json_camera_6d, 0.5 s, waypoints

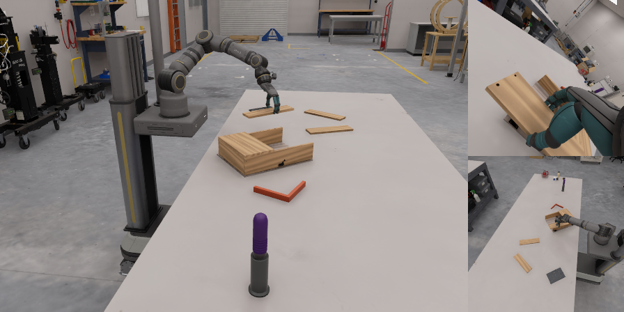R 166 -205 1616, -1 93 38, 42 34 -84, 56, tips 13 6 104, 18 75 105, 3 75 105. Base. Camera 607, -1 -92 -40
{"arm": {"position": [0.166, -0.205, 1.616], "rotation": [0.906, -0.155, 0.394, 0.423, 0.342, -0.839], "gripper": 0.056, "thumb": [0.013, 0.006, 0.104], "index": [0.018, 0.075, 0.105], "middle": [0.003, 0.075, 0.105]}, "base": [0.000, 0.000, 0.000]}

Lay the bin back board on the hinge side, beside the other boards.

{"arm": {"position": [0.157, -0.187, 1.577], "rotation": [0.677, -0.269, 0.685, 0.736, 0.250, -0.628], "gripper": 0.042, "thumb": [0.013, 0.026, 0.102], "index": [0.018, 0.062, 0.105], "middle": [0.003, 0.068, 0.104]}, "base": [0.000, 0.000, 0.000]}
